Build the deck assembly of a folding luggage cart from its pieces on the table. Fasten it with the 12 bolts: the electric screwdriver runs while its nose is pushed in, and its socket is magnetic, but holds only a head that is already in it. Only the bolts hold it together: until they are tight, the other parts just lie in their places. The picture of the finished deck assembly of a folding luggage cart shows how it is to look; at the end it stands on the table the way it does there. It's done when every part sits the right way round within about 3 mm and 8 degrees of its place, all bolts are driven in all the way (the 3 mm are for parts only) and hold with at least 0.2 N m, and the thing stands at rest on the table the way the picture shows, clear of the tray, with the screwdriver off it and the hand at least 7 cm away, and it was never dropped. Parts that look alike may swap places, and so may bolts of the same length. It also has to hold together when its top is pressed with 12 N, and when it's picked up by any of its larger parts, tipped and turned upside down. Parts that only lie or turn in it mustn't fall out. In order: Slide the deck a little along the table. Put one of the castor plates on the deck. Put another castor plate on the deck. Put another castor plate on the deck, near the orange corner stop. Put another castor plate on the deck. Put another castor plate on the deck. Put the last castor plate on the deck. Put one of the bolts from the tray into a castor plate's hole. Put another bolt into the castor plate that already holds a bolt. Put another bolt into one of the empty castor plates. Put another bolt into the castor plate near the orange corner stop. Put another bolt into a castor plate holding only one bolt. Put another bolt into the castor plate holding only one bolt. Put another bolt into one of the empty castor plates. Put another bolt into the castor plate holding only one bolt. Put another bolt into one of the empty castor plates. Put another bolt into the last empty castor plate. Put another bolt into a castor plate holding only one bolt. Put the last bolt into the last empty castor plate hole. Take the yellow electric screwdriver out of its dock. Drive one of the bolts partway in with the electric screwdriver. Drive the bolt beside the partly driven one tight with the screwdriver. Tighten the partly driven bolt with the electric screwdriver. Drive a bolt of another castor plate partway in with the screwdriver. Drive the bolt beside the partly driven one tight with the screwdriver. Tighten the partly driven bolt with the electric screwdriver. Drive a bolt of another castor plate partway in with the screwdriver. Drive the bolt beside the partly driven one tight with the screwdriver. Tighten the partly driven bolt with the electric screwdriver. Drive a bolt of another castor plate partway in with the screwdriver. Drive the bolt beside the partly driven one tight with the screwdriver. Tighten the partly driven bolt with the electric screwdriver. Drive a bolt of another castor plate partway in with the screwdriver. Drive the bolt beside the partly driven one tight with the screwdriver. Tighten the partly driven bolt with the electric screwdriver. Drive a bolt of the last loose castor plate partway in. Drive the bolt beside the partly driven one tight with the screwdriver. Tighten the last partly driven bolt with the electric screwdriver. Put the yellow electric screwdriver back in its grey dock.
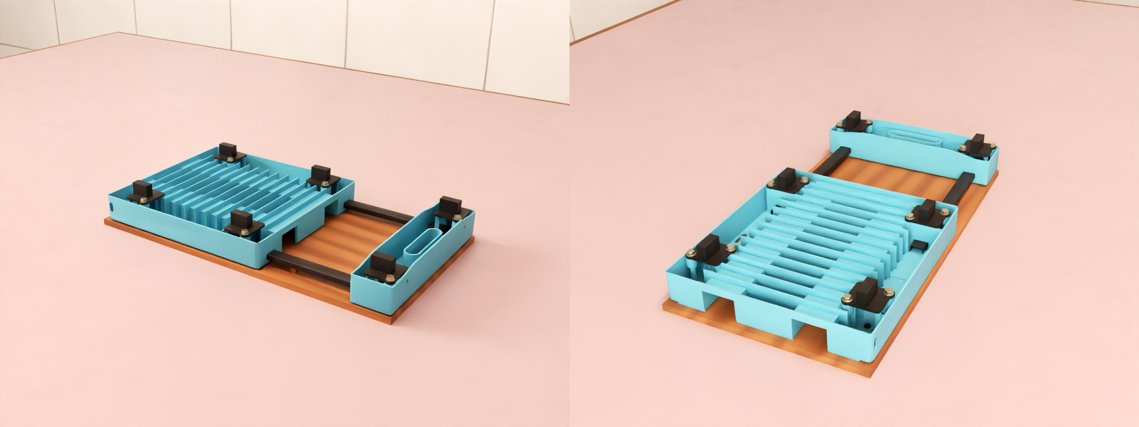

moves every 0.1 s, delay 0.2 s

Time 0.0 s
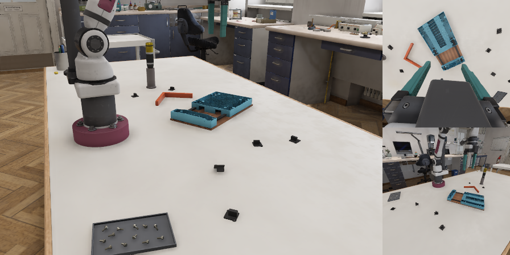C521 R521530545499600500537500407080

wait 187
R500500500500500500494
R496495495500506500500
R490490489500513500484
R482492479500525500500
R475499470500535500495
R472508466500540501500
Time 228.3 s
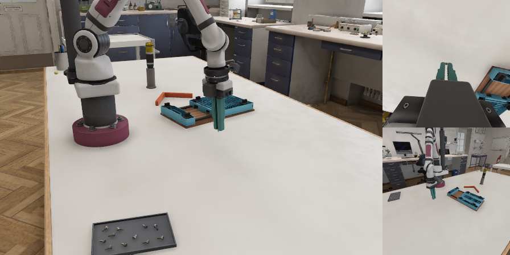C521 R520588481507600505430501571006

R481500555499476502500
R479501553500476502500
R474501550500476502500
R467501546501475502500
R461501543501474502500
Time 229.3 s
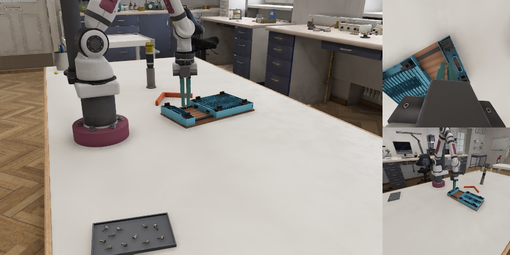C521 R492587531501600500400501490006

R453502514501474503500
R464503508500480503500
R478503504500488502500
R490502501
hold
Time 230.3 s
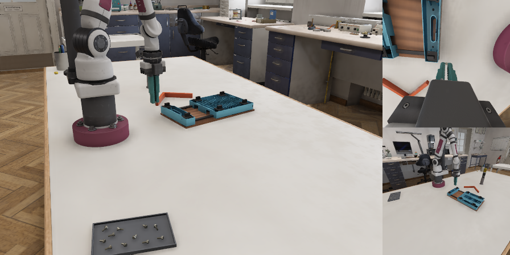C521 R466588541499600501418500443006

R500500500
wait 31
R505501504
R511502509
R515502511
R515502510
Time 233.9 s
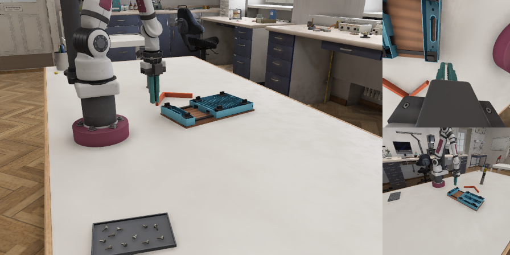C521 R466588541499600501418499443006

R510503507
hold
R500501501
R500501500
hold
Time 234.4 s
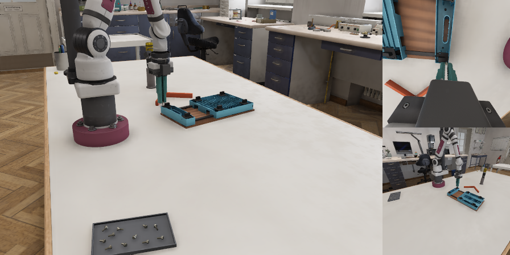C521 R473590546498600501418499443006

R500500500
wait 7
R500501500
R500502500
R501502500
R501502499
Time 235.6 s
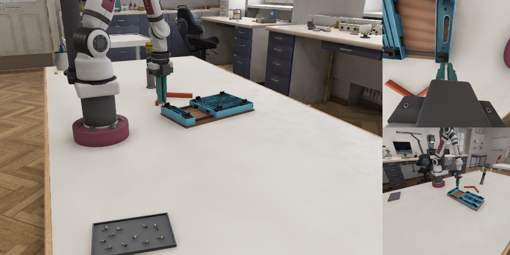C521 R473590546499600501418499443006

R500502499
R500502500
R500503500
hold
R500502499
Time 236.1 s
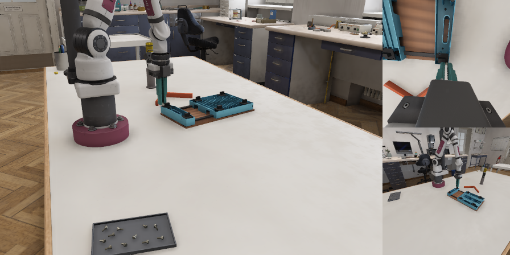C521 R473591546499600501418499443006

R501502500
R501502500
R500503500
R500502500
hold
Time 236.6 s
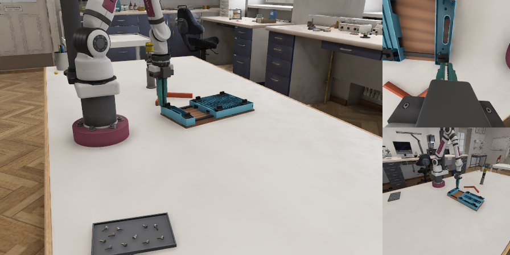C521 R473592546499600501418499443006

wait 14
R499502500
hold
R498502500
hold
hold
hold
hold
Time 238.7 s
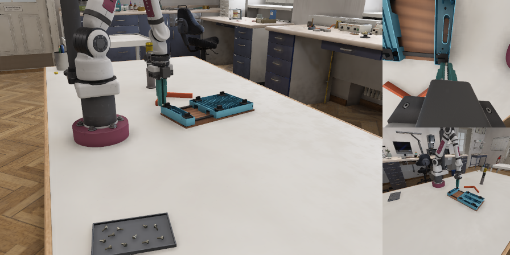C521 R473592546499600501418500443006

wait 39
R499501500500499500504
hold
hold
hold
R500499500
R500493500
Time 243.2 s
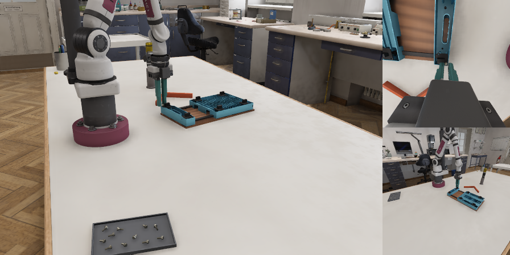C521 R472593546499600501418500443010

R502488499
R511489496500498500505
R522492491499494500500
R535496484499491500500
R544498478499488500500
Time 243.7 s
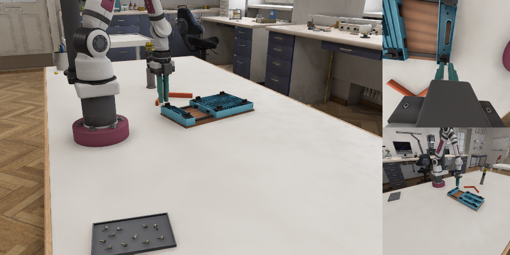C521 R475589545499600501419500441014

R547500472499487500500
R546500467499487499504
R544500463499488499500
R541500460499488499500
R538500457499488498500
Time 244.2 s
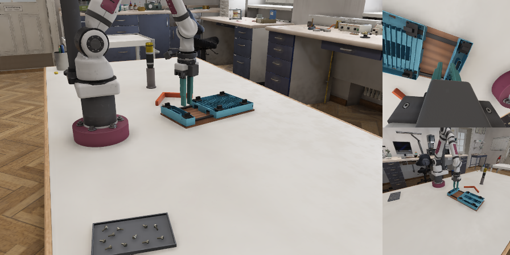C521 R497588531498600501434499425019

R534500454499488498504
R527500450498489499500
R521500447498489500500
R516501446499489501500
R513502445500489501503
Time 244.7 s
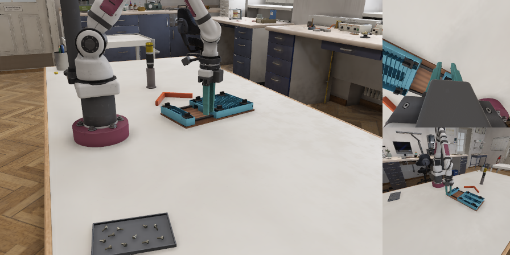C521 R513588510498600502449500414023

R510502444500489503500
R508502443500489504500
R506503444500490505500
R504504443500490506500
R502504442500490508500
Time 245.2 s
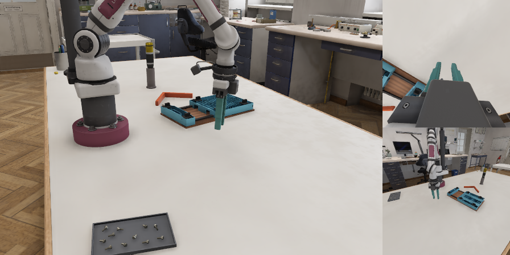C521 R520588479492600504468501405026

R500504441500490509505
R497504443500490510500
R495504443500490511500
R491504444499490512500
R487504444499490512497
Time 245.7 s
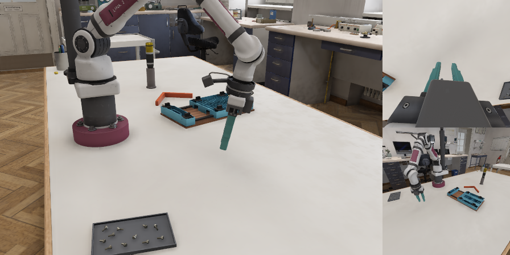C521 R520590450477597504486501401031

R481505444499491512500
R477505445499491513500
R473505447498491513500
R471505448497491512500
R468505450497491512500
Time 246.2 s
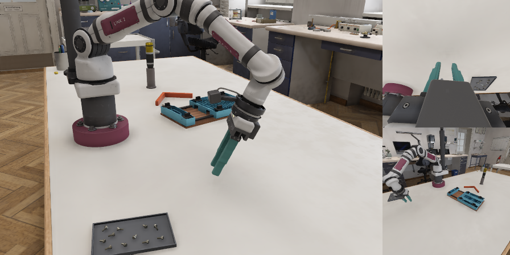C521 R511592421456590500502501400028

R466504451497491512500
R464503452497491512500
R463503454497491512500
R461503456497491512500
R459502457496491512500
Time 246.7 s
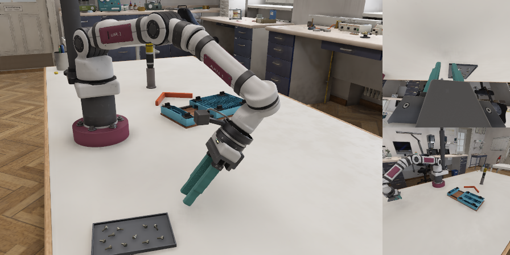C521 R494594396440579489518500402028

R456501458496491512500
R456501461496491512500
R458502466495492513500
R462502472493493515500
R476502482492495518500
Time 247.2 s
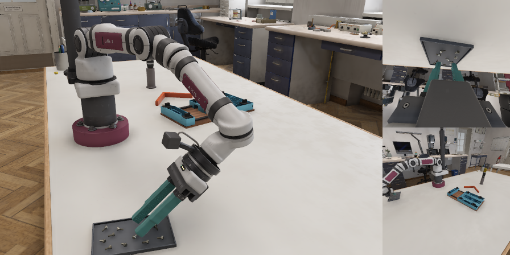C521 R472595375427564476532501405028

R490502492492498520500
R498502499494499514500
hold
R500500500
hold
